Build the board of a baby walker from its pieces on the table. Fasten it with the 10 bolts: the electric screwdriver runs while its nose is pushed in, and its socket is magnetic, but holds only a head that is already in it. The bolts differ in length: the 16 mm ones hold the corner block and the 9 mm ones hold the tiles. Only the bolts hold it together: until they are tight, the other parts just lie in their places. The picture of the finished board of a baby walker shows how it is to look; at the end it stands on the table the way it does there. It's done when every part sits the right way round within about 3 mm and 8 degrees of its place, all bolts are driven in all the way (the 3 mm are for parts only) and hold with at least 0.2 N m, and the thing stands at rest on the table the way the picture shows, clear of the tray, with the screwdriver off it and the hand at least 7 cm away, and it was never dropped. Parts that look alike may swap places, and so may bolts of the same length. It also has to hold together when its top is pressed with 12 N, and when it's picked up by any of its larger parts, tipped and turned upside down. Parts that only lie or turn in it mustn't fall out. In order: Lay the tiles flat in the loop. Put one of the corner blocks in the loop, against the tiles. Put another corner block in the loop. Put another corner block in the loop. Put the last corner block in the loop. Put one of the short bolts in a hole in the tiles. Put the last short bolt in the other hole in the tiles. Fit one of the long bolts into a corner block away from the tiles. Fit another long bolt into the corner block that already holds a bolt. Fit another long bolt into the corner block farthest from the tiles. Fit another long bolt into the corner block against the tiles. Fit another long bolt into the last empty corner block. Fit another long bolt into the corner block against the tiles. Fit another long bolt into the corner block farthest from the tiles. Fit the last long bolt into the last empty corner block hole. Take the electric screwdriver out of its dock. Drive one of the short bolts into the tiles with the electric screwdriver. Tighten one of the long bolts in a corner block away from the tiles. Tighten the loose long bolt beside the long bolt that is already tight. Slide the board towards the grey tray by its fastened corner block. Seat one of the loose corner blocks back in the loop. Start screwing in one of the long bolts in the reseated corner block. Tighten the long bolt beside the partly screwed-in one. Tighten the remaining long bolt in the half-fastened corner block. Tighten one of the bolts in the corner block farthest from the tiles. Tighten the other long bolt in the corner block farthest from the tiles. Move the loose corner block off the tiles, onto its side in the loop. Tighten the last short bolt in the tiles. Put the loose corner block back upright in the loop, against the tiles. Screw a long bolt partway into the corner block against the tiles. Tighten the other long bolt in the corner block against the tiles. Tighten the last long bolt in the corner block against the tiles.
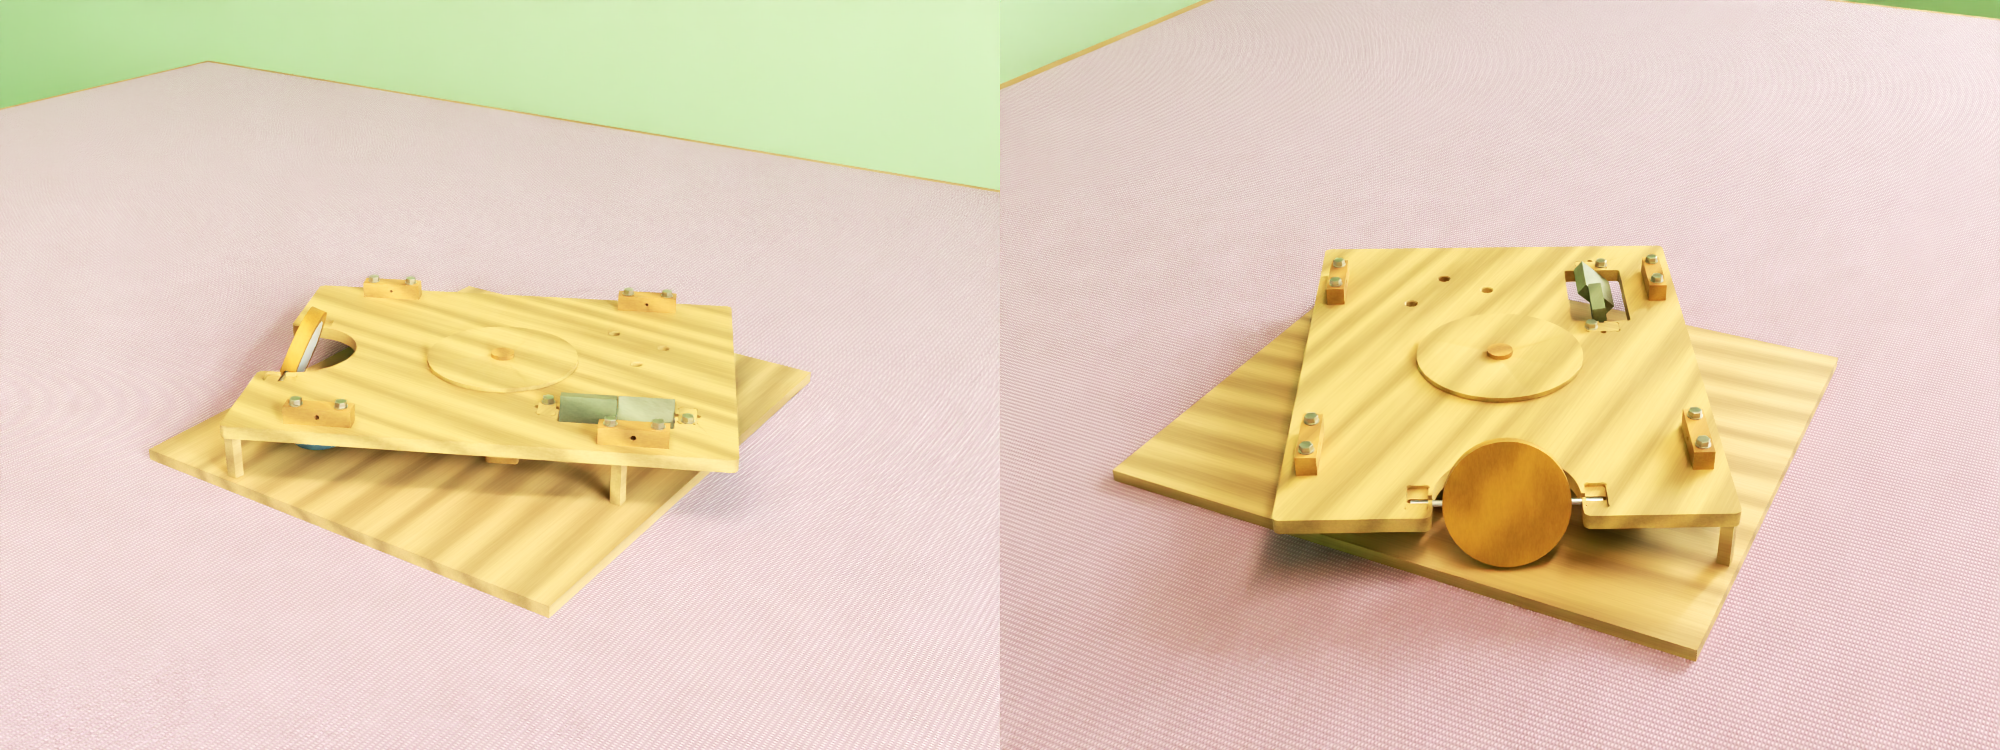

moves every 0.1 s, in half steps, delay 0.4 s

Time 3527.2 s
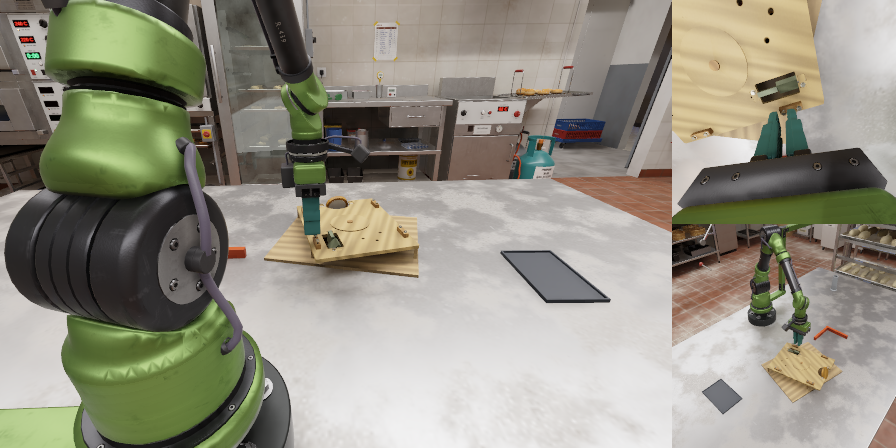C526 R483567375500600500517500401012e471457320

hold
hold
hold
hold
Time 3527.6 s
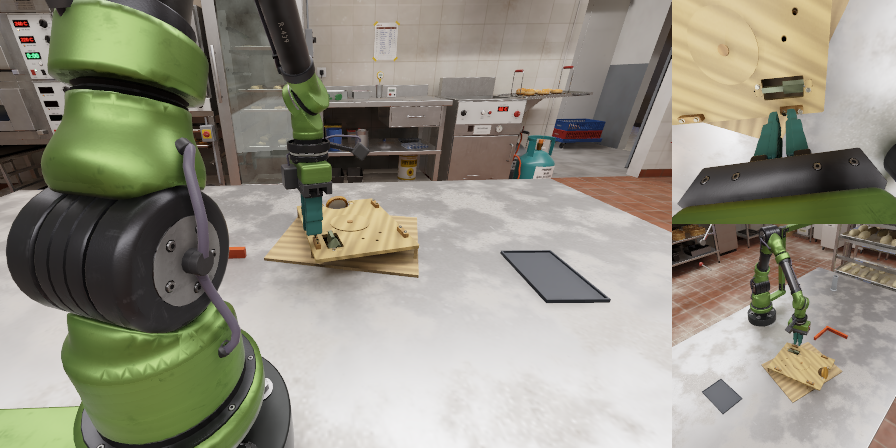C526 R483568375500600499533499405012e472457320

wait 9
R500504500
R500506500
R500508500
R500506500
hold
R501502499
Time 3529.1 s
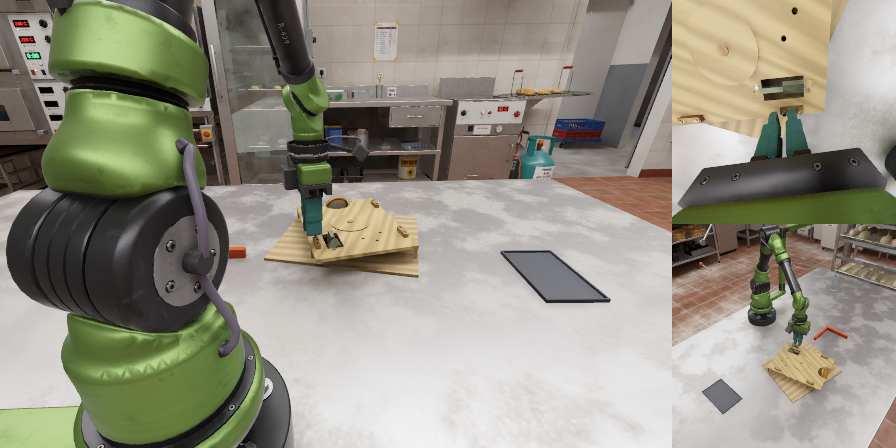C526 R483568375500600499532499405012e472457320

hold
R500500500
hold
hold
